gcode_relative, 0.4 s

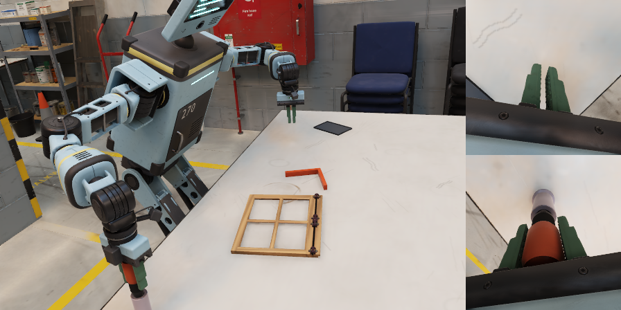R 334 -732 128, 0 0 -100, 98 -20 0, 38. L 377 321 113, 0 0 -100, -96 -28 0, 8. Base. Camera 908 -1286 755, -42 81 -42, 91 41 -11

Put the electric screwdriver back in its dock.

T1 G91 G1 X0.4 Y0.0 Z-0.6 A0.0 B0.0 C0.0 S57.9
T2 G91 G1 X0.0 Y0.0 Z0.0 A0.0 B0.0 C0.0 S9.1
